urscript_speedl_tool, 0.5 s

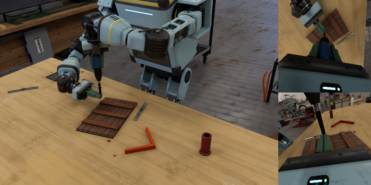R -219 732 1252, 90 13 -40, -41 0 -91, 2. L -211 568 1249, 0 100 0, 96 0 28, 35. Base. Camera 836, -2 50 87, 100 3 0

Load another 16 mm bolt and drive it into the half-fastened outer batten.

speedl(in_tool([0.003, 0.003, 0.000, 0.00, 0.00, 0.00]), a=5) # right
rq_move(255) # right
speedl(in_tool([0.000, 0.000, 0.000, 0.00, 0.00, 0.00]), a=5) # left
rq_move(254) # left
set_base([0.000, 0.000, 0.000])
